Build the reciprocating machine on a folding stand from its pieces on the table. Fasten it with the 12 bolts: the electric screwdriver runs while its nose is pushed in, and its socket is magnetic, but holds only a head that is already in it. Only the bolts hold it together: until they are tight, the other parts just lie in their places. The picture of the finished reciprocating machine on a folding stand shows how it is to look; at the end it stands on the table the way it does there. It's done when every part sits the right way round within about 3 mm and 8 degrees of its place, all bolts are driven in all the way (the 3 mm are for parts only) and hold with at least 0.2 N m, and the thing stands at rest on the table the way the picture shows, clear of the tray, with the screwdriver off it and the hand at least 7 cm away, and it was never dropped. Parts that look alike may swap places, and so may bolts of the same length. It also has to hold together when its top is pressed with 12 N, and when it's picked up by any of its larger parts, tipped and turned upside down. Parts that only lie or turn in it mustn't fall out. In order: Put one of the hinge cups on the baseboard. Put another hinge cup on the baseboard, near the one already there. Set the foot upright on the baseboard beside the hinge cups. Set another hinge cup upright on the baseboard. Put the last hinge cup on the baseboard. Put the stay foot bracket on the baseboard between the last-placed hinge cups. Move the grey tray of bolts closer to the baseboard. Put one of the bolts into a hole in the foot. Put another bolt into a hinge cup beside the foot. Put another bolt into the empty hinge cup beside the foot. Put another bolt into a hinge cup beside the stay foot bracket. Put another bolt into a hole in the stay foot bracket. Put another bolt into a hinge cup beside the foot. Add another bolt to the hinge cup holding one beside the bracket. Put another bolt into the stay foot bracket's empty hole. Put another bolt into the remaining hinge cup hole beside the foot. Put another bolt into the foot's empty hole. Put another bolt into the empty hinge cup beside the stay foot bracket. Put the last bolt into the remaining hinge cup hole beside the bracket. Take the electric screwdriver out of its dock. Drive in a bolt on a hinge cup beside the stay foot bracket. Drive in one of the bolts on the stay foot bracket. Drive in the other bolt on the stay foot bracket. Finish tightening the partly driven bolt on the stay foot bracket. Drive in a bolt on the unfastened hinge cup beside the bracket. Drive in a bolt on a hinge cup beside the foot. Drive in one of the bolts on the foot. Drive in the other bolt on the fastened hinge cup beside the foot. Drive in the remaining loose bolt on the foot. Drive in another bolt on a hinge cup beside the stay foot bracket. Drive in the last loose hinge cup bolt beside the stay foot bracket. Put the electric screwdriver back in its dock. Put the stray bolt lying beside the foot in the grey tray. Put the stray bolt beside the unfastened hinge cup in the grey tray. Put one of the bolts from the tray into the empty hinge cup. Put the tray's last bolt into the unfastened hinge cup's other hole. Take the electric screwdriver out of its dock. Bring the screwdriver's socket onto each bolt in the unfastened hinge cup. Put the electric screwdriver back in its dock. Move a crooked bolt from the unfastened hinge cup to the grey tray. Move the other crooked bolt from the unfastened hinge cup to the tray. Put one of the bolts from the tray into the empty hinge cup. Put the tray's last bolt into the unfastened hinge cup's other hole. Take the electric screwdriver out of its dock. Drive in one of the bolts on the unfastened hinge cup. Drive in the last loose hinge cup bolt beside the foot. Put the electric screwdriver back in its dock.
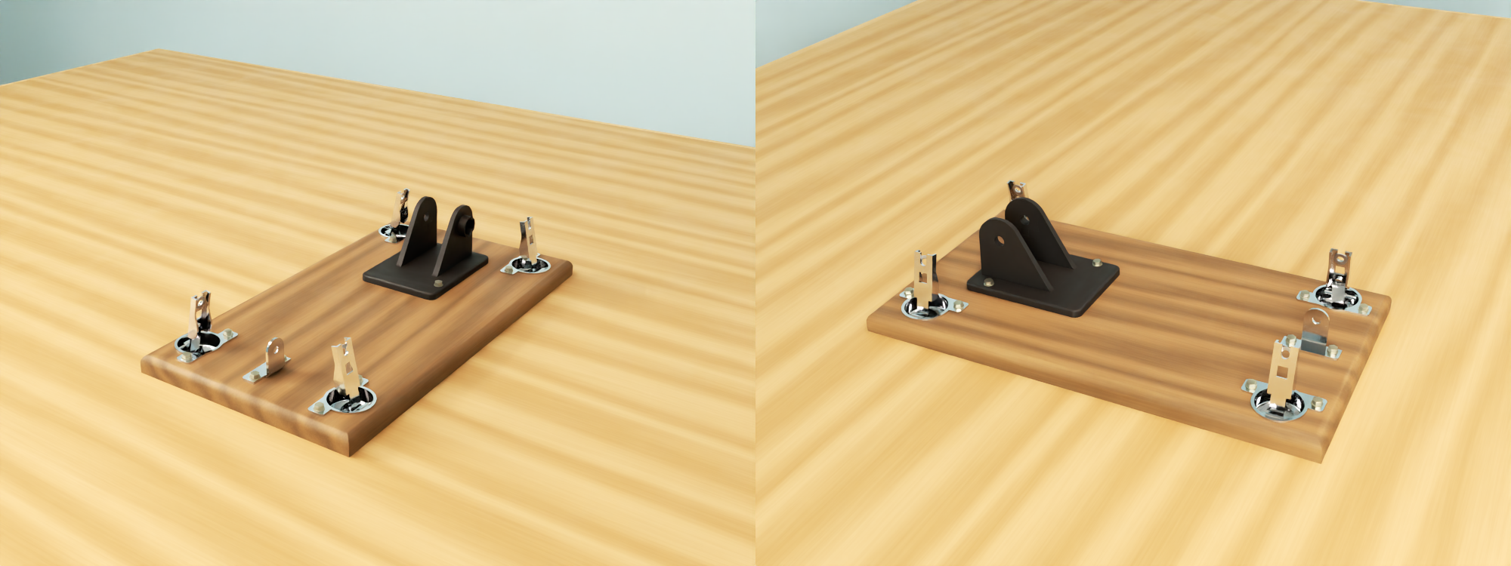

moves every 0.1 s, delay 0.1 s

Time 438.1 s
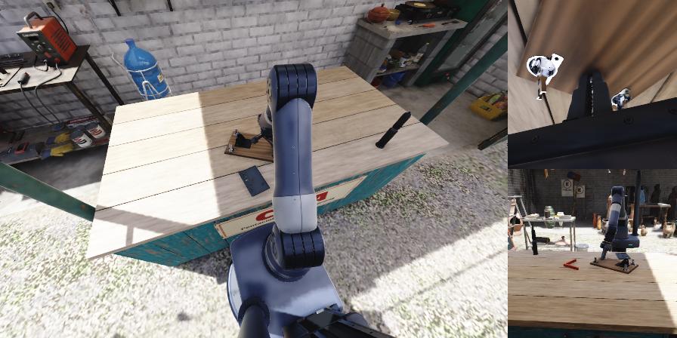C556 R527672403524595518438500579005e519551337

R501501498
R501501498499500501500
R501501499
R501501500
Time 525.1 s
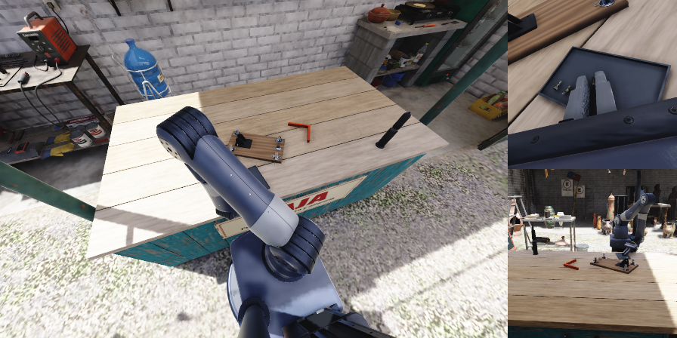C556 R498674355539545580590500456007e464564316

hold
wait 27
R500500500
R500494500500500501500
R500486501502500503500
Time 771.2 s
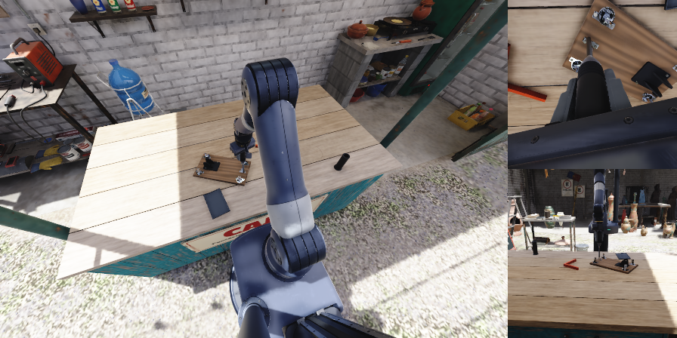C555 R484670388491599513418500443033e507546331

R501491499
R501487501
R501484503
R502484505
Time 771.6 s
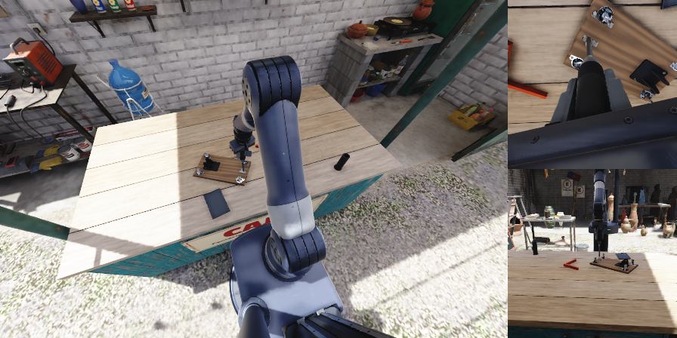C555 R484667388491599513418500443033e508544329

R502486505
R502489504
R502491503
hold
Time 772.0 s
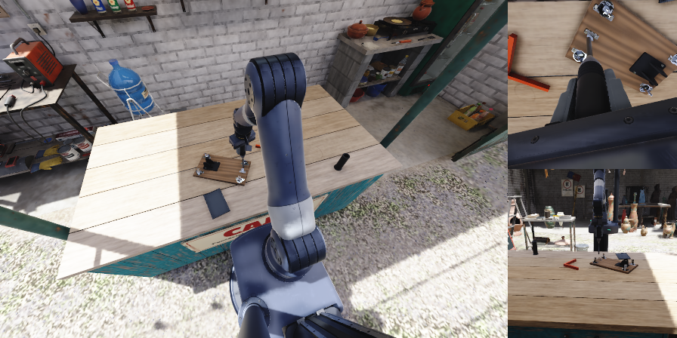C555 R484661390491599513418500443033e509542327

hold
hold
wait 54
R501500499
R503504497
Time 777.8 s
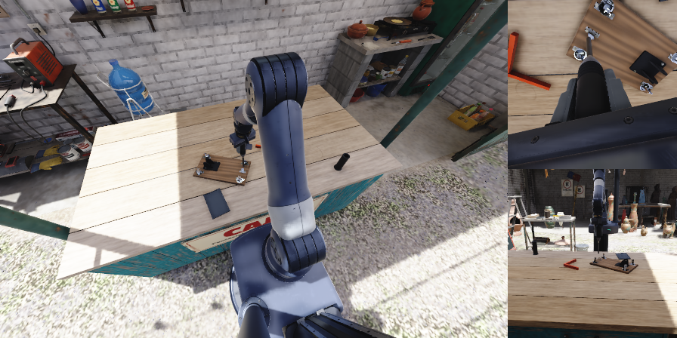C555 R484660391491599513418500443033e509542327

R503508496
R502510497
R501510499
R501509500
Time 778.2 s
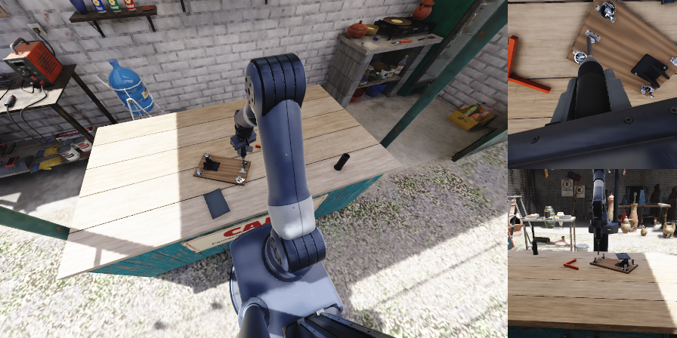C555 R485664390491599513418500443033e509543328

R501508499
R500506499
R500504499
R501503499
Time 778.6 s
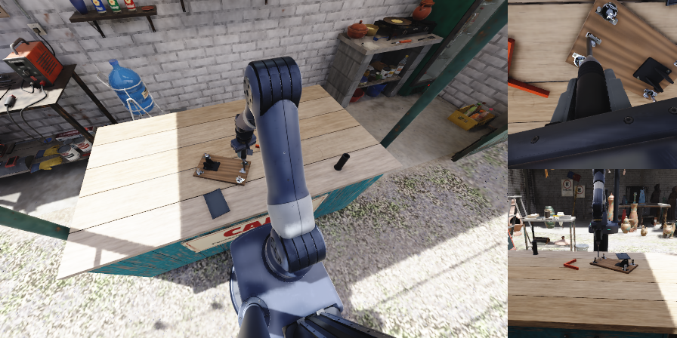C555 R485668390491599513418500443033e508545330

R501502499
R501501499
R501501499
R501501499
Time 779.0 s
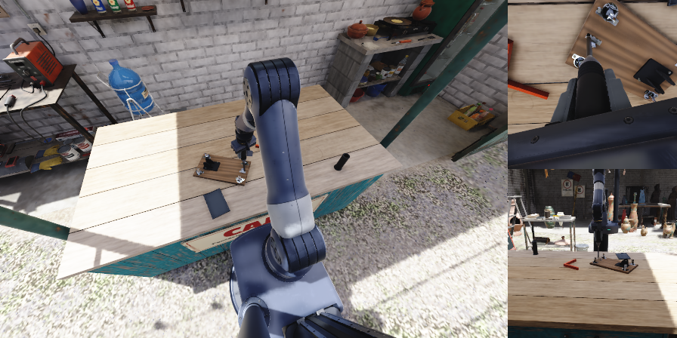C555 R485670390491599513418500443033e508546331

R501501499
hold
R501500499
R500501499
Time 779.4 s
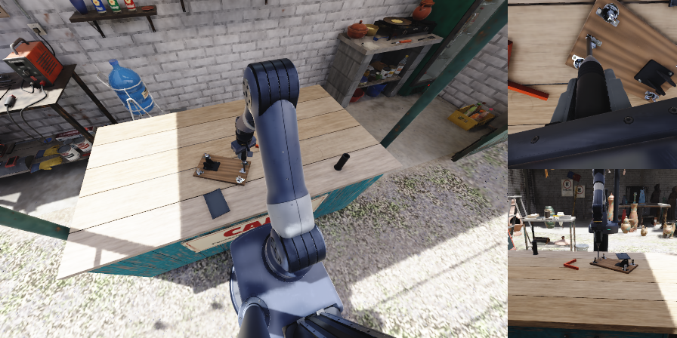C555 R485671390491599513418500443033e508547332

R500501499
R501502499
hold
R501502499
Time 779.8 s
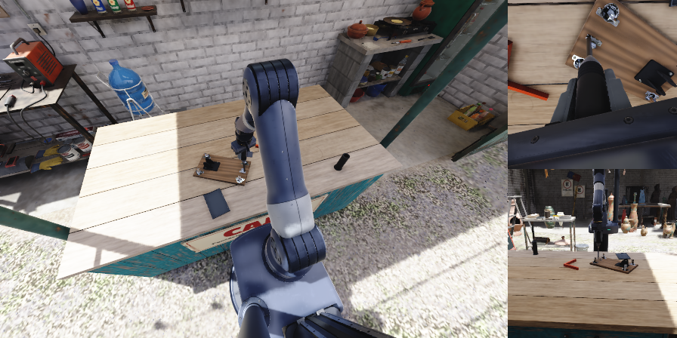C555 R485671390491599513418500443033e508547332

hold
hold
hold
hold
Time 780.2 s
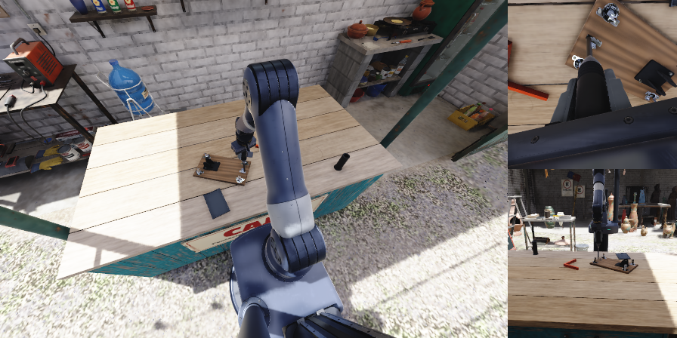C555 R485671390491599513418500443033e508547332

hold
hold
hold
hold
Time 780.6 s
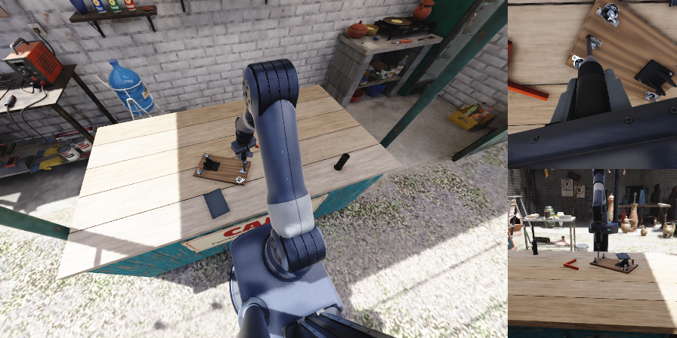C555 R485671390491599513418500443033e508547332

hold
hold
hold
hold
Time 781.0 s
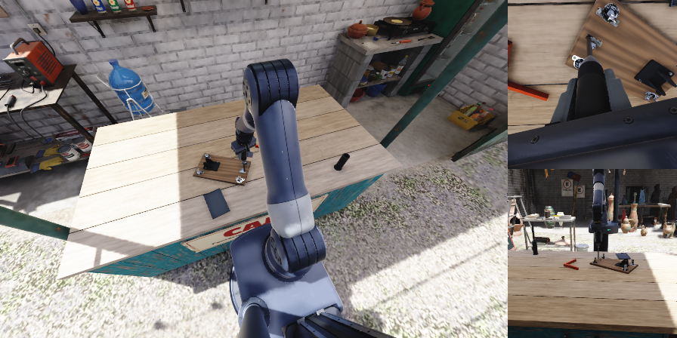C555 R485671390491599513418500443033e508547332

hold
hold
hold
hold
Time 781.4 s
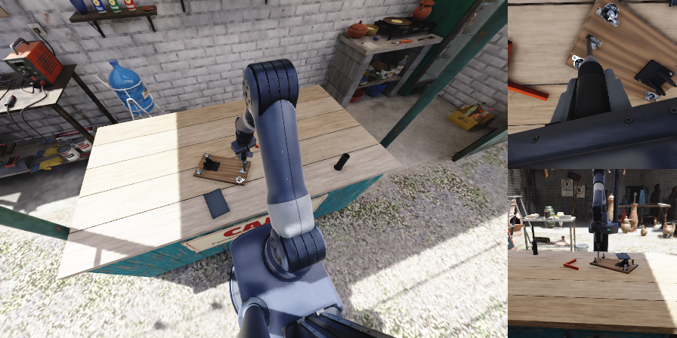C555 R485671390491599513418500443033e508547332

R500499499
R500497499
R500496498
R501494499
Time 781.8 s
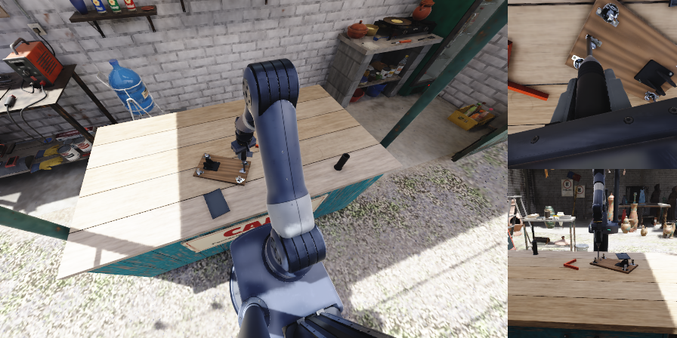C555 R485671390491599513418500443033e508547332

R501493499
R501492500
R500490500
R500487500
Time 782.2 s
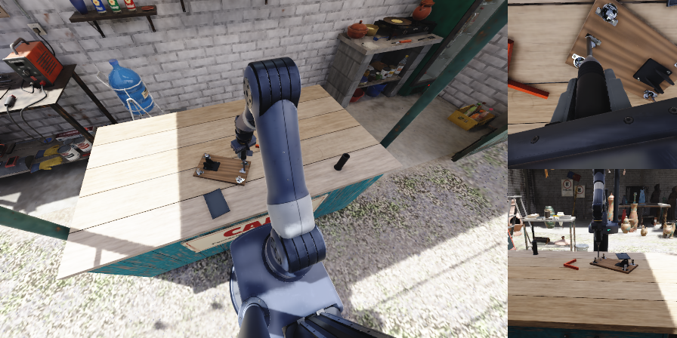C555 R485668390491599513418500443033e508545331

R500484501
R500483502
R500486502
R500489501
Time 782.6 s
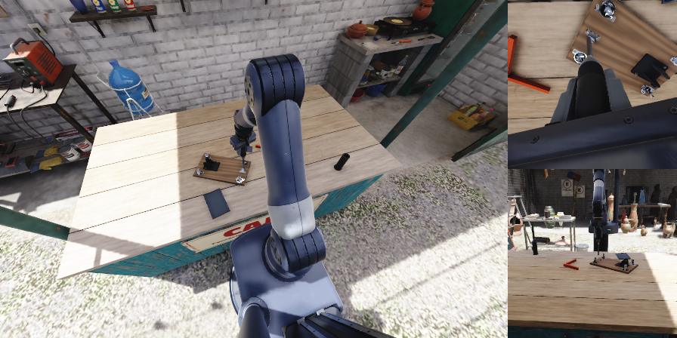C555 R484663390491599513418500443033e509543328

R500494500
hold
hold
hold
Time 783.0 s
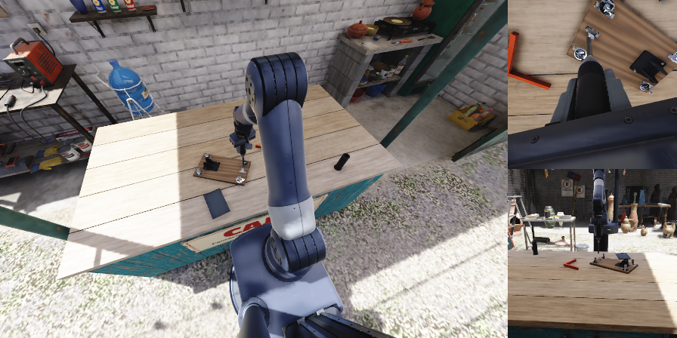C555 R484660391491599513418500443033e509542327

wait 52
R501500499
R502503497
R503507496
R502510497
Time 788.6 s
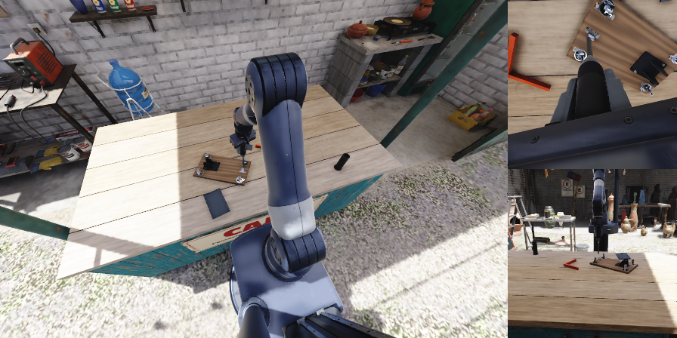C555 R484661390491599513418500443033e509542327

R501511498
R500509499
R501508499
R501507499
